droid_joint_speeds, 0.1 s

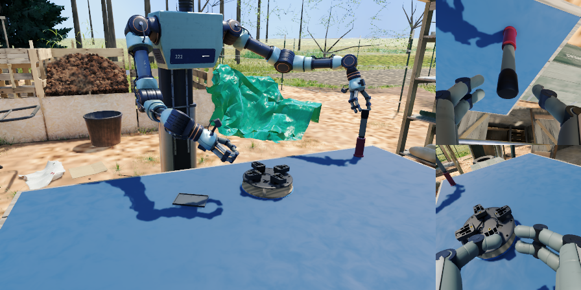R joints 23 3 69 59 -67 23, 640 -80 924, 42 76 -50, 84 -53 -11, 16, tips 0 -17 129, 12 16 131, -12 16 131. L joints 32 55 49 60 -71 -123, 564 686 997, 47 0 -88, -3 100 -1, 69, tips 0 44 145, 12 -43 147, -12 -43 146. Torso joints 796. Base. Camera 1463 -621 1289, -83 47 -32, 49 87 0

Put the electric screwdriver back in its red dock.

[0.02, 0.00, -0.04, 0.00, 0.01, -0.01, 0.87, 0.000, 0.000, 0.000, 0.000, 0.000, 0.000, 0.000, 0.000, 0.000, -0.34, 0.34, 0.46, 0.35, -0.09, 0.29, 0.45, 0.000, 0.000, 0.000, 0.000, 0.000, 0.000, 0.000, 0.000, 0.000, -0.001, 0.000, 0.000, 0.00]
